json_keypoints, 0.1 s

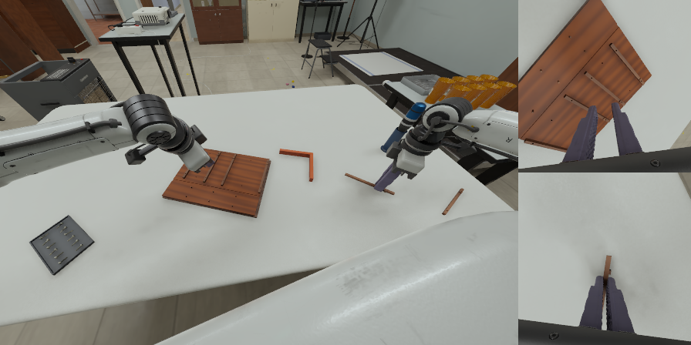R 317 -511 31, 0 0 -100, -61 79 0, 6. L 546 -2 114, 47 -21 -86, 85 37 38, 24. Base. Head -20 50. Camera 142 -26 492, 60 -22 -77, -34 -94 0
{"right": {"points": [317.0, -510.6, 151.0, 325.4, -521.0, 31.0, 309.2, -500.1, 31.0]}, "left": {"points": [489.9, 23.4, 216.7, 565.2, 6.4, 122.1, 527.3, -9.9, 105.4]}, "base": [0.0, 0.0, 0.000], "head": [-0.348, 0.874]}

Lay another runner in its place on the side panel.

{"right": {"points": [320.2, -505.4, 177.2, 325.3, -512.7, 57.1, 312.9, -497.0, 57.3]}, "left": {"points": [473.8, 9.9, 222.1, 552.9, -9.9, 131.3, 514.8, -21.2, 111.5]}, "base": [0.0, 0.1, 0.000]}
